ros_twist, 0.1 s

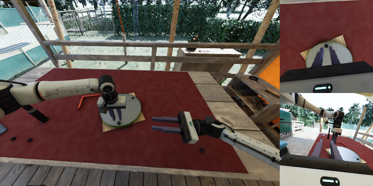R 368 -37 200, 0 100 1, 100 0 0, 32. L 440 171 96, 0 0 -100, -14 99 0, 26. Base. Camera 152 8 592, 72 7 -69, 9 -100 0

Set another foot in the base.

right_twist: {linear: {x: -0.002, y: -0.004, z: 0.002}, angular: {x: 0.00, y: 0.00, z: 0.00}}
right_gripper: {position: 0.032}
left_twist: {linear: {x: 0.005, y: -0.004, z: 0.001}, angular: {x: 0.00, y: 0.00, z: 0.00}}
left_gripper: {position: 0.026}
cmd_vel: {linear: {x: -0.001, y: 0.000}, angular: {z: -0.02}}
